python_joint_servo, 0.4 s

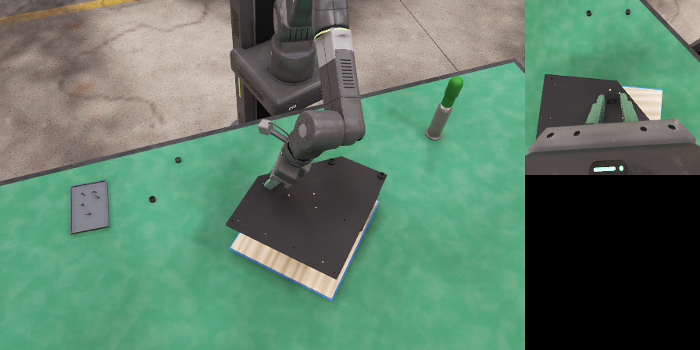R joints 25 42 77 -22 73 -55, 469 -342 152, -32 -25 -91, -63 77 1, 28. Torso joints 380. Camera 996 -699 1057, -49 31 -81, 53 85 0
arm.servo_j([0.430, 0.733, 1.343, -0.382, 1.280, -0.963])
arm.gripper.move(0.028)
torso.move(0.380)

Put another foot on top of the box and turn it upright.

arm.servo_j([0.570, 0.655, 1.349, -0.037, 1.145, -1.238])
